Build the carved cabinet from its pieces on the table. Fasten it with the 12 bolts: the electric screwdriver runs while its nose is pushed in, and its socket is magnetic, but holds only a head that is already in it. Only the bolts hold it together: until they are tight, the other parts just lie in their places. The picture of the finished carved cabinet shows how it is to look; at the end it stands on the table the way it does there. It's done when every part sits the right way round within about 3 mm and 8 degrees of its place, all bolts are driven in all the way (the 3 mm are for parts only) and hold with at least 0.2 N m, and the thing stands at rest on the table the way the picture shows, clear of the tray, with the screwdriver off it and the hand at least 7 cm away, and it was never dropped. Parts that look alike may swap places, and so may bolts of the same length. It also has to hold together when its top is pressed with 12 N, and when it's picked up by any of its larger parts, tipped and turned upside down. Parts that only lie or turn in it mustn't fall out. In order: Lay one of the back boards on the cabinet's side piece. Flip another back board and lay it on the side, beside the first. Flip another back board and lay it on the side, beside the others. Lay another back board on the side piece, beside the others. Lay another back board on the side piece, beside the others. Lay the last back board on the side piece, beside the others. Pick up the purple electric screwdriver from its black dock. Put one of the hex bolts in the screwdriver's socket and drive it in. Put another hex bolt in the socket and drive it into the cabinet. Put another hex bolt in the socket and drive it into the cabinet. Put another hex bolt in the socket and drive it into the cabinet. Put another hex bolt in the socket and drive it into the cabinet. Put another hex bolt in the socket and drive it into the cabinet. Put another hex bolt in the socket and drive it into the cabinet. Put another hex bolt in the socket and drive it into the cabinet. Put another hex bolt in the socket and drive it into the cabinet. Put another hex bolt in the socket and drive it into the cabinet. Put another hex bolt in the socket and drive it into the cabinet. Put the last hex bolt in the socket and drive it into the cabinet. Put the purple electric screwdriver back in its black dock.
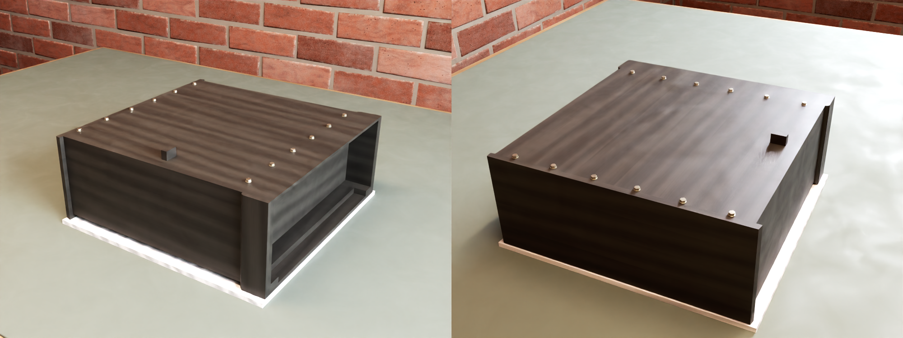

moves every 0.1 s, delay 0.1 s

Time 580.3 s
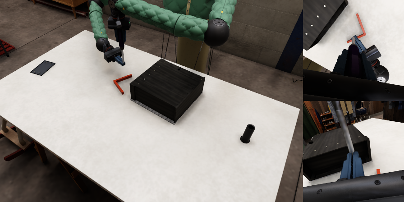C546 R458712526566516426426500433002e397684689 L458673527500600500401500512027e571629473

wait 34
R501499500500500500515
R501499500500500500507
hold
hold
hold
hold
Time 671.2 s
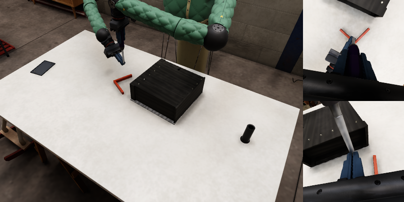C546 R458712527558550436426500433001e388669682 L458673526500600500451500413027e572635474

hold
hold
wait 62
R502499500500500500514
R502499500500500500508
hold
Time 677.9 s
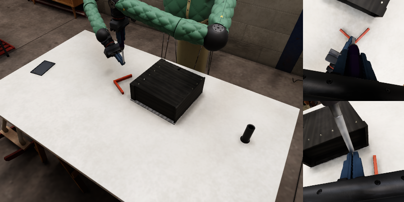C546 R458712527558550436426500433001e388669681 L458673526500600500451500413027e572635474

hold
hold
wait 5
R499499503 L502494500
R493501509 L504487499e499493500
R485503515 L511482495
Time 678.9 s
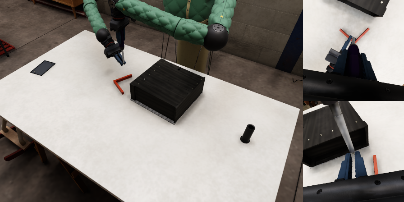C546 R458712527558550436426500433008e388669682 L458673526499600500451499413027e572635474

R477502516 L525485488
R470502516501500500500 L538494479
R463501516503501499500 L547500472
R456502518508503498500 L550503470
R451504519516505496500 L550503471
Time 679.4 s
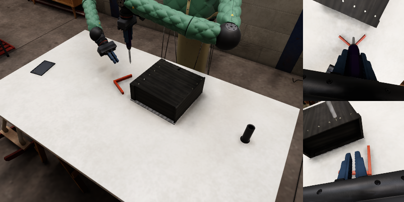C546 R444714535558551436425502434008e388664692 L471668518499600500451499413027e587633470

R450505519522508494500 L549501473e552500494
R450508520525510494500 L550500473
R453509520525510495500 L549500473
R450508520526511496500e494486491 L550500469
R449507519526512496500 L550502469
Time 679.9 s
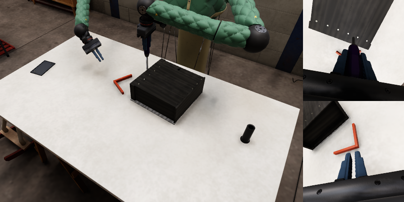C546 R419718545556566449419531450008e386655697 L496670504499600500451499413027e616633467

R449507520525513498500 L549504470
R448508521525514499500 L548506472
R448509519525514500500 L547505473e548498509
R446509518525515500505e495498479 L549504472
R448507518524515502500 L549503473
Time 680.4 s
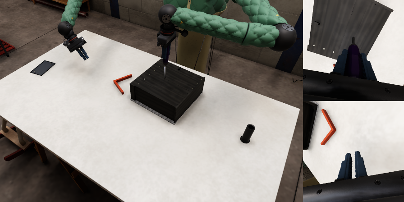C546 R392723555550581470414549489008e383649694 L520673488499600500451499413027e645632470

R448506520523516503500 L549503473
R450508521523516504497 L546508475
R450509522522517505500 L539510478
R447510521522517507500 L530510482
R447512521522517508500 L519507489
